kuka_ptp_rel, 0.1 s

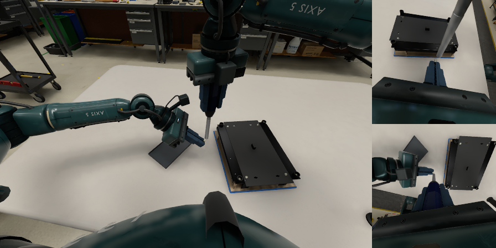R joints 107 13 -87 91 -73 97 50, 414 5 1028, 0 -1 -100, 50 -87 1, 29. L joints 69 48 -83 112 -79 41 -37, 417 22 873, 4 -78 -62, -100 -5 -1, 2. Torso joints 329. Base. Head 10 45. Camera 109 14 1259, 70 12 -71, 17 -98 0

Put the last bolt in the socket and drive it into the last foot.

R: PTP_REL {A1 -0.34, A2 -0.16, A3 -0.24, A4 0.04, A5 -0.33, A6 -0.35, A7 0.08}
R: GRIP(0.2)
L: GRIP(0.3)
